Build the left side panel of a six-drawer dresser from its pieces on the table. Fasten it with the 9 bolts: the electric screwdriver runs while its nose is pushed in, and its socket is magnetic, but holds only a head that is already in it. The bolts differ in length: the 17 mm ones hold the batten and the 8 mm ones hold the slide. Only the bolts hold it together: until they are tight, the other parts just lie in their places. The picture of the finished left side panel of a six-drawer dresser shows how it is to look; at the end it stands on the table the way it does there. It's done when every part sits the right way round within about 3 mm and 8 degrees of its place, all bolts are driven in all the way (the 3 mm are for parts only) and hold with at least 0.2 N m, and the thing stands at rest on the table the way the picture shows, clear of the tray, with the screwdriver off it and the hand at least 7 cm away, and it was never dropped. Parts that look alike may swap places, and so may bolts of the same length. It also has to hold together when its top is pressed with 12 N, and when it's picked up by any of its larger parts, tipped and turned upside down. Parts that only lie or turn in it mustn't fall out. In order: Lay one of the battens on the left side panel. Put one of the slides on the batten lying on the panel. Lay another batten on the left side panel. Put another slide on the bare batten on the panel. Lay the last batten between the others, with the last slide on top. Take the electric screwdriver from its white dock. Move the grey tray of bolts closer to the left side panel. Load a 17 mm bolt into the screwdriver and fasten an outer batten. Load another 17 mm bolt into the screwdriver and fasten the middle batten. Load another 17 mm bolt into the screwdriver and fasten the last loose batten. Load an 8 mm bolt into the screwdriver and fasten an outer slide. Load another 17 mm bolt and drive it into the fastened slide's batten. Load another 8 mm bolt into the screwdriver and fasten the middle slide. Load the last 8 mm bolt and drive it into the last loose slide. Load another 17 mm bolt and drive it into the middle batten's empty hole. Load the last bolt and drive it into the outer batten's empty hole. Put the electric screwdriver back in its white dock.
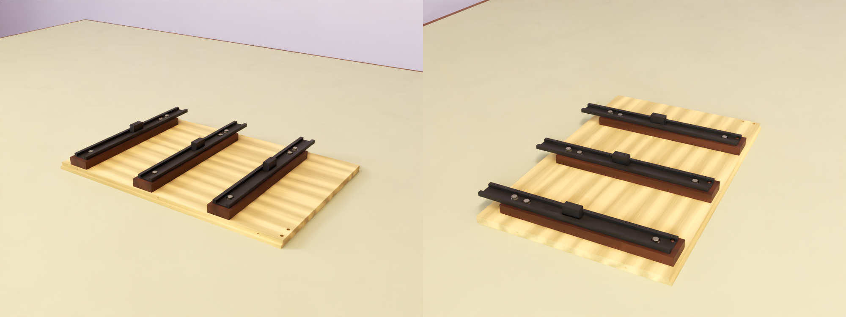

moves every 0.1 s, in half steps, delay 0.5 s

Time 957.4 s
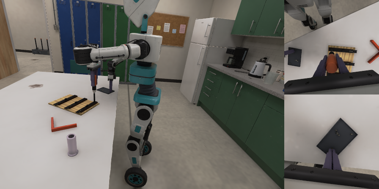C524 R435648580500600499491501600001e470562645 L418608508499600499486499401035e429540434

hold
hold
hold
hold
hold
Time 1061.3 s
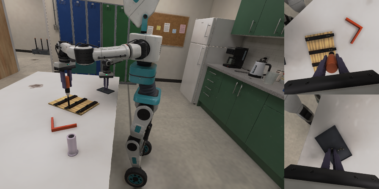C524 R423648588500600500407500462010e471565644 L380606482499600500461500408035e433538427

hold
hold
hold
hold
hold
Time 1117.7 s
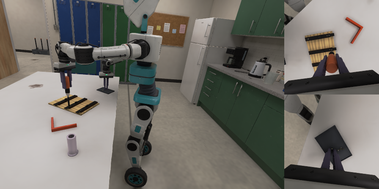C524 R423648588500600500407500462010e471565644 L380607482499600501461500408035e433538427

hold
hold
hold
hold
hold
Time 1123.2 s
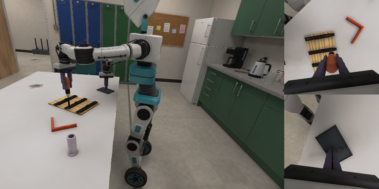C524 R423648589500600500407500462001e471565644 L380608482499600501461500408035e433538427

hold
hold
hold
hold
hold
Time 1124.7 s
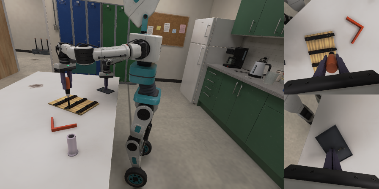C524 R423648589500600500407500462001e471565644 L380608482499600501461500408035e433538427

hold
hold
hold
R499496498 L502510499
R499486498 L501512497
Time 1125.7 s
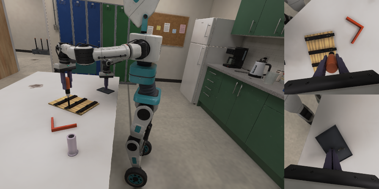C524 R423647588500600500407500462001e471565644 L380609482499600501461500408035e433538427

R506462451438510472500
R501464451437516477500
R497468452436522483500
R492472452437528489500
R490476456442534495500
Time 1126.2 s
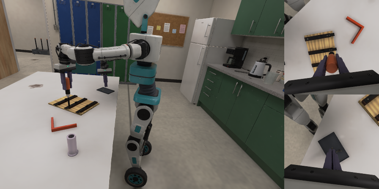C524 R424638584518596477408508460001e471563645 L380609482499600501462500408035e433539427

R487482463448540498500
R486486468452544500500
R486490476465538502500
R490494485478526503500
R493498490489514502500
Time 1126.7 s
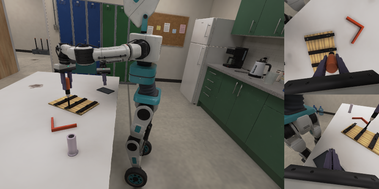C524 R424629571525561425404505472001e477571644 L380609482499600501462500408035e433539427

hold
hold
hold
hold
hold
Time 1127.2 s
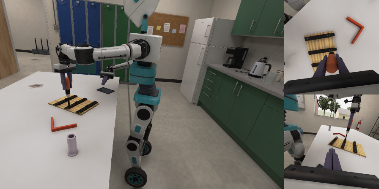C524 R421625563496528404400500505001e493581645 L380609482499600501462500408035e433539427

hold
R500500500
hold
hold
hold
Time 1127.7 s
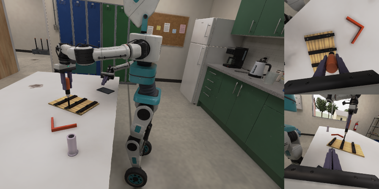C524 R421625563493527404400499507001e494582645 L380609482499600501462500408035e433539427

hold
hold
hold
hold
hold
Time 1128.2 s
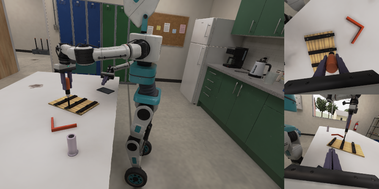C524 R421625563493527404400499507001e494582645 L380609482499600501462500408035e433539427

hold
hold
hold
hold
hold
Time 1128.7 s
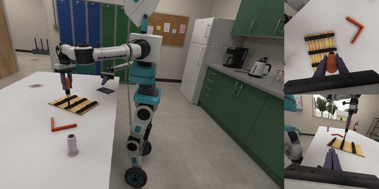C524 R421625563493527404400499507001e494582645 L380609482499600501462500408035e433539427

hold
hold
hold
hold
hold
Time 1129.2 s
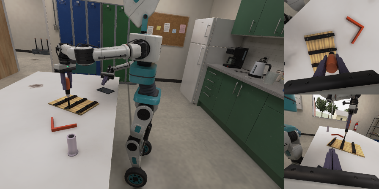C524 R421625563493527404400499507001e494582645 L380609482499600501462500408035e433539427

hold
hold
hold
hold
hold
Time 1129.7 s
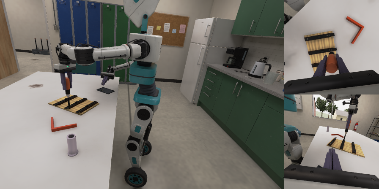C524 R421625563493527404400499507001e494582645 L380609482499600501462500408035e433539427

hold
hold
hold
L501508497500498500500
L501506497500496500500
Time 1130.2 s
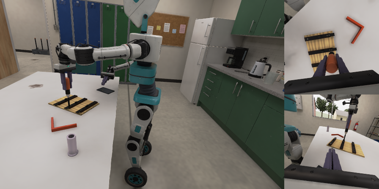C524 R421625563493527404400499507001e494582645 L380609482499600501462500408035e433539427

L501502497500496500500
L502492499500494500500
L500478500
L502458503499496498500
L506442513
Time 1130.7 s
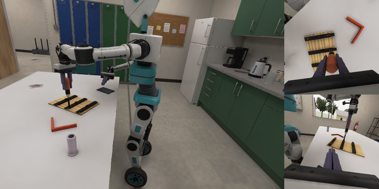C524 R421625563493527404400499507001e494582645 L380609482499600501462500407035e433539427

L514444529500496500500
L528456553500494500500
L539470573500492500500e479484530
Re497498499 L541476583500492500500
L540478586500492500500
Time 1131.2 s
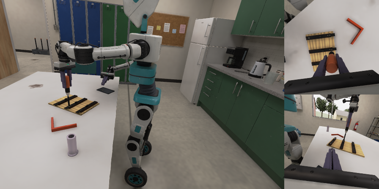C524 R421625563493527404400499507001e494582645 L380604482499600501466500406035e433537427

L541476583500490500500
L540478582500490500500
L538478583502490499500
L538480583502490499500
L538478585500492500500
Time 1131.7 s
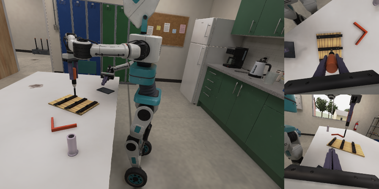C524 R420625563493527404400499507001e494581645 L389593500499600500472500404035e427531437

L536478587500492500500
L538480583501490502500
L540480582503490501500
L538478583503492501500
L537480581500492500500
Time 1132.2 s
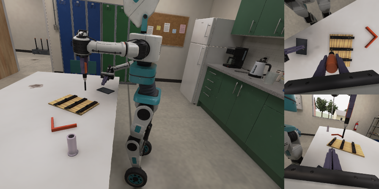C524 R421625563493527404400499507001e494582645 L400588522499600500482500402035e421529454

L537484574500492500500e503484570
L534490562
L528498549
L523502538
L514504529
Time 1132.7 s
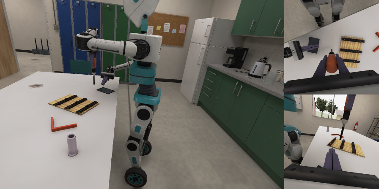C524 R421625563493527404400499507001e494582645 L409583543499600500489500401035e419527470

L509502521
hold
hold
hold
hold
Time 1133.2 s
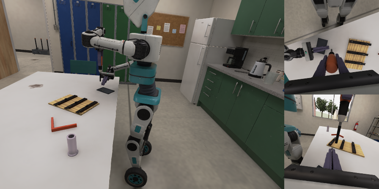C524 R421625563493527404400499507001e494582645 L417581559499600499493499400035e420525486

L500498500500498500500
hold
hold
hold
hold
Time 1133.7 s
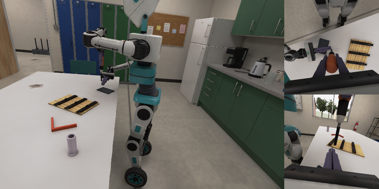C524 R421625563493527404400499507001e494582645 L418582562499600500493500400035e421525488

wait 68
L502498499
L506502501
L512504504
L514508503
L510512501
L504512499
L503508501
L500504500
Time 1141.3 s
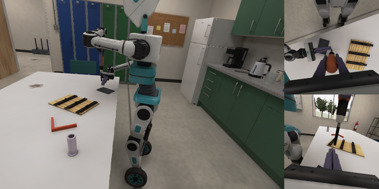C524 R421625563493527404400499507001e494582645 L419582562499600500494500400035e421526488

L500500500
R500498500
hold
hold
hold
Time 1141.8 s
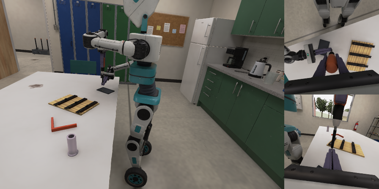C524 R421625563493527404400499507001e494582645 L421585562499600500494500400035e421527488

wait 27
L498500501
L497500502
hold
L500500500500486500500
L500500500500462500500e500494500
L500500500500446500500
L501498502500442500500
L501498502500474500500
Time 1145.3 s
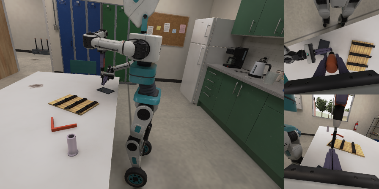C524 R421625563493527404400499507001e494581645 L420585562500600500494500400035e421527489

L503498501500522500500
L502500499500536500500
hold
L500500500
hold
